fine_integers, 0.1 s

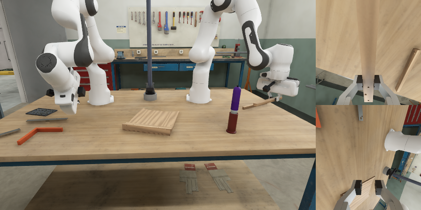R 489 -345 924, -73 0 -69, -69 -4 73, 24. L 393 687 878, 0 0 -100, -88 -47 -1, 18. Camera 1343 5 1186, -94 4 -33, 4 100 0
48900,-34472,92383,17780,-17153,-7686,2388,39265,68667,87833,-26910,16121,-38,1786

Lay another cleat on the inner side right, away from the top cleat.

47462,-38960,90674,18961,-18102,-6357,2388,41525,66193,92034,-27732,14861,-48,47
